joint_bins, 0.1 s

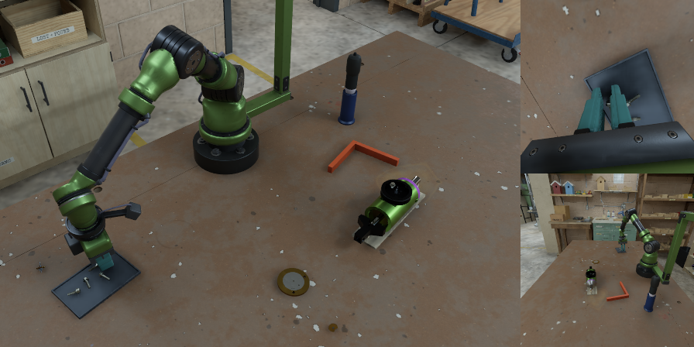R joints 52 46 -25 90 -5 68 -1, 134 -421 21, -15 12 -98, 98 -13 -16, 15. Camera 884 -635 871, -58 49 -65, 65 76 0

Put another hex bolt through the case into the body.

128 128 128 128 128 128 128 41
